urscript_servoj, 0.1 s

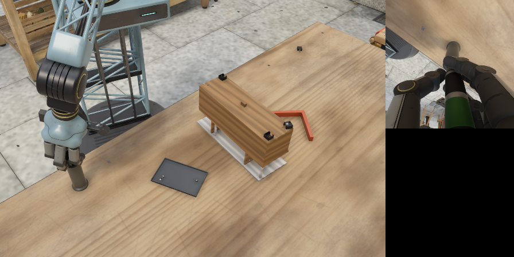R joints -9 45 -36 101 17 49 0, 655 -239 904, -19 -15 -97, 84 -54 -9, 25, tips 0 -18 176, 30 -4 174, 0 30 179, -30 -3 174. Torso joints 505. Base. Camera 1377 -184 1638, -65 28 -71, 39 92 0
servoj([-0.1537, 0.7928, -0.6266, 1.7615, 0.3020, 0.8572, -0.0029])
rq_move(213)
set_thumb([0.000, -0.018, 0.176])
set_index([0.030, -0.004, 0.174])
set_middle([0.000, 0.030, 0.179])
set_ring([-0.030, -0.003, 0.174])
set_torso([0.505])
set_base([0.000, 0.000, 0.0000])

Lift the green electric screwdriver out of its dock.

servoj([-0.1547, 0.7911, -0.6273, 1.7624, 0.3015, 0.8569, -0.0025])
rq_move(238)
set_thumb([0.000, -0.005, 0.171])
set_middle([0.000, 0.008, 0.172])
set_base([0.000, 0.000, -0.0002])
